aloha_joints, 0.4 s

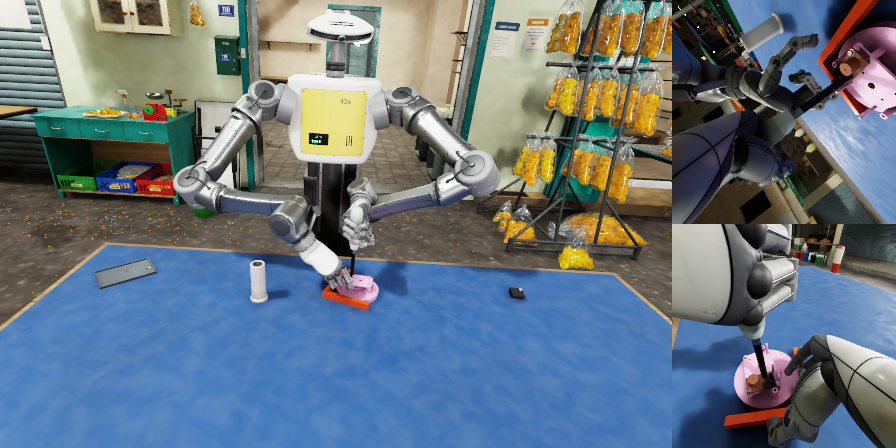R joints 45 34 -64 108 61 -54 40, 515 47 43, -44 27 -86, 70 70 -14, 43, tips 12 11 131, 16 92 133, 6 47 80, -11 43 71. L joints 64 41 -113 128 -29 -104 28, 546 127 180, 83 55 -11, -53 84 12, 0, tips 19 -51 133, 17 -65 134, 7 -41 78, -10 -36 70. Torso joints 723. Base. Camera 1391 39 628, -90 -1 -43, -3 100 5
[1.122, 0.720, -1.980, 2.229, -0.510, -1.816, 0.480, 0.00, 0.019, -0.051, 0.133, 0.017, -0.065, 0.134, 0.007, -0.041, 0.078, -0.010, -0.036, 0.070, 0.782, 0.586, -1.113, 1.882, 1.067, -0.939, 0.694, 0.41, 0.012, 0.011, 0.131, 0.016, 0.092, 0.133, 0.006, 0.047, 0.080, -0.011, 0.043, 0.071, 0.723, 0.000, 0.000, 0.000]

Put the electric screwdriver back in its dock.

[1.131, 0.736, -1.999, 2.225, -0.541, -1.770, 0.485, 0.00, 0.019, -0.054, 0.132, 0.017, -0.062, 0.133, 0.007, -0.042, 0.074, -0.011, -0.040, 0.066, 0.782, 0.585, -1.113, 1.881, 1.068, -0.939, 0.693, 0.41, 0.012, 0.010, 0.130, 0.016, 0.092, 0.133, 0.006, 0.047, 0.080, -0.011, 0.043, 0.071, 0.723, 0.000, 0.000, 0.000]
